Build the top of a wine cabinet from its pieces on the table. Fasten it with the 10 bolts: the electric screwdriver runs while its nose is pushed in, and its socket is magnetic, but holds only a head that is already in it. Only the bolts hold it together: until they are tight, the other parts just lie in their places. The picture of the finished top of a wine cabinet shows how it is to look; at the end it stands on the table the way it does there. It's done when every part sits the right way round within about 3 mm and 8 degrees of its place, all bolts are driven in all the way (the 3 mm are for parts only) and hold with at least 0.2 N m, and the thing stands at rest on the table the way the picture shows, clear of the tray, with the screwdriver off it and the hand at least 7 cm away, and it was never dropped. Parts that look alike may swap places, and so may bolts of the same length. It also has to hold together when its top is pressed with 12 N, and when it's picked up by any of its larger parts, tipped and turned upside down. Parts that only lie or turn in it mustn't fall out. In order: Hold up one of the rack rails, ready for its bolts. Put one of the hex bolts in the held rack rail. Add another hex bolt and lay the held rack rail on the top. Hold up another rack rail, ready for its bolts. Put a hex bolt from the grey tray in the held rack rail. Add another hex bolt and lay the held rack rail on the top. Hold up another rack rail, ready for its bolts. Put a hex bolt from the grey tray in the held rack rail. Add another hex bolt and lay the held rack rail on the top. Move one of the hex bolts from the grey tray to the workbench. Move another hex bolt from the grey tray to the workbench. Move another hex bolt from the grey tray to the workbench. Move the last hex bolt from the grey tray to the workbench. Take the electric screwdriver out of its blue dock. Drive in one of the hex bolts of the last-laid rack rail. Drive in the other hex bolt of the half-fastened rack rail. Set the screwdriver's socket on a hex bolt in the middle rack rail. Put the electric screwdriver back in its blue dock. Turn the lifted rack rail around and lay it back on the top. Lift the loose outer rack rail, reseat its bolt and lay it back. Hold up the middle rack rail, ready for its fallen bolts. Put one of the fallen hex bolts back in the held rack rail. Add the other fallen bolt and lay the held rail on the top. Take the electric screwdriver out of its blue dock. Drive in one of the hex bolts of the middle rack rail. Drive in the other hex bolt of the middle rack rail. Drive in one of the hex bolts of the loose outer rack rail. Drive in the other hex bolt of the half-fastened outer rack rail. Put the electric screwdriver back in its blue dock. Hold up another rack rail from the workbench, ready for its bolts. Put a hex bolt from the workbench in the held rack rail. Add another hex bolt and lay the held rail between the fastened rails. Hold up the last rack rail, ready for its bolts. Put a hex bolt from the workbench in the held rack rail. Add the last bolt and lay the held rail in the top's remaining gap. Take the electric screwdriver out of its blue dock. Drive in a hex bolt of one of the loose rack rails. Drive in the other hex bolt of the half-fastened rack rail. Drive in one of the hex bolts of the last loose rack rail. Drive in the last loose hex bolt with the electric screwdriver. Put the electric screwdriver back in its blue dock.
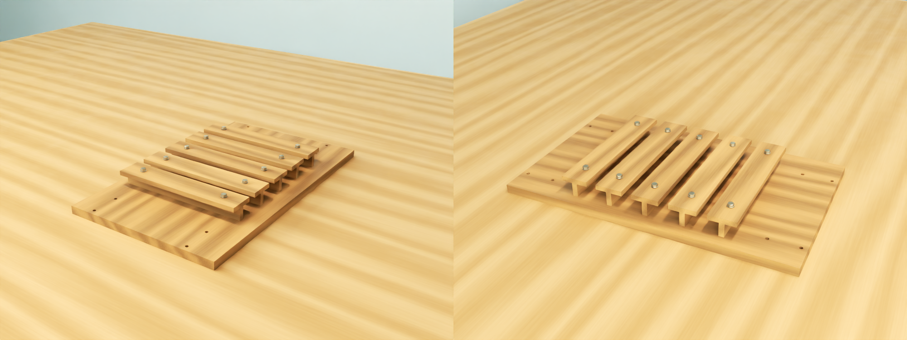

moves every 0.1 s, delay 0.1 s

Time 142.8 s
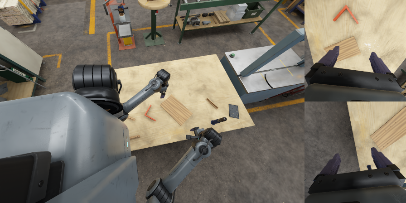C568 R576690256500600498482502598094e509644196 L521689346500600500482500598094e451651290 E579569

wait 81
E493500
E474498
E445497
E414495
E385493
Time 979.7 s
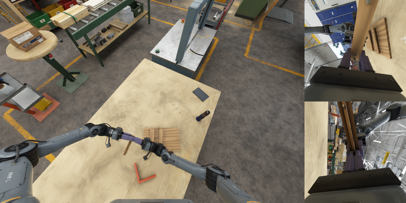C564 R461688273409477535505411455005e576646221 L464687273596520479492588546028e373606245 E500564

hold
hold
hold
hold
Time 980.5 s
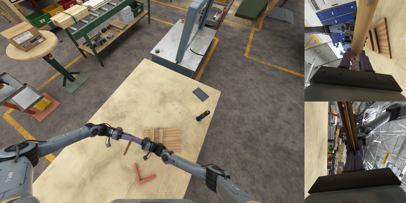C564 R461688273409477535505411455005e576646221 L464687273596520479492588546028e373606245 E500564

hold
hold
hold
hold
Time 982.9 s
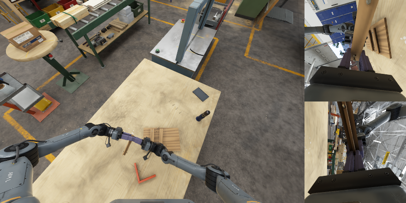C564 R460688273409477535505411455005e575646221 L463687273596520479492588546028e373605245 E500564

hold
hold
hold
hold
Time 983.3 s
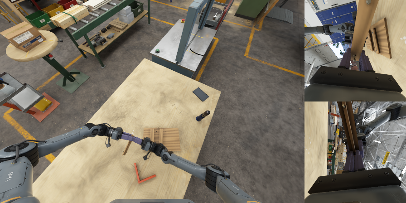C564 R460688273409477535505411455005e575646221 L463687273596520479492588546028e373605245 E500564

hold
hold
hold
hold
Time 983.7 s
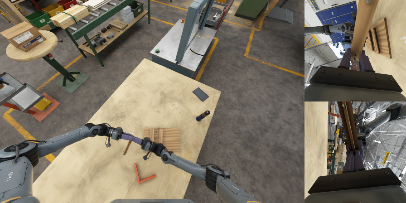C564 R460688273409477535505411455005e575646221 L463687273596520479492588546028e373605245 E500564

hold
hold
hold
hold
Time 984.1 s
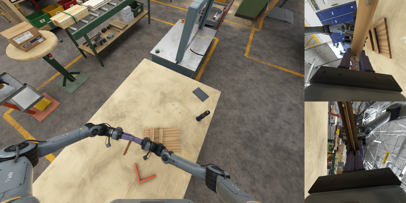C564 R460688273409477535505411455005e575646221 L463687273596520479492588546028e373605245 E500564

hold
hold
hold
hold
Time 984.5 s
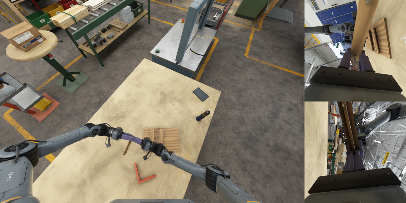C564 R460688273409477535505411455005e575646221 L463687273596520479492588546028e373605245 E500564

hold
hold
hold
hold
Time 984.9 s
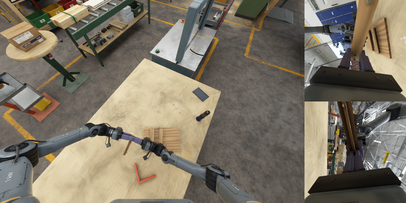C564 R460688273409477535505411455005e575646221 L463687273596520479492588546028e373605245 E500564

hold
hold
hold
hold
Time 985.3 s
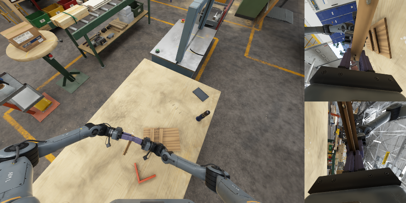C564 R460688273409477535505411455005e575646221 L463687273596520479492588546028e373605245 E500564

hold
hold
hold
hold
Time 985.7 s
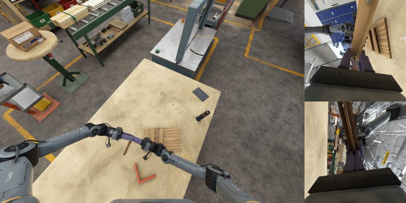C564 R460688273409477535505411455005e575646221 L463687273596520479492588546028e373605245 E500564

hold
hold
hold
hold
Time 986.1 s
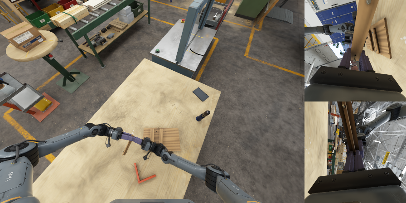C564 R460688273409477535505411455005e575646221 L463687273596520479492588546028e373605245 E500564

hold
hold
hold
hold
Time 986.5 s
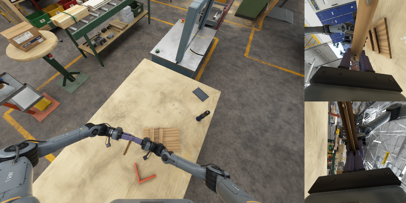C564 R460688273409477535505411455005e575646221 L463687273596520479492588546028e373606245 E500564

hold
hold
hold
hold
